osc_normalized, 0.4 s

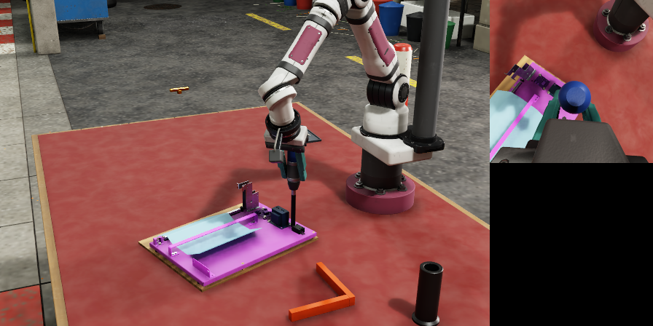R 283 96 917, -31 -36 -88, -75 66 0, 29. Camera 795 1218 1456, -31 -87 -38, -94 34 -2

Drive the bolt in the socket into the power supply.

[-0.011, 0.001, 0.000, 0.000, 0.000, 0.000, 1.00]
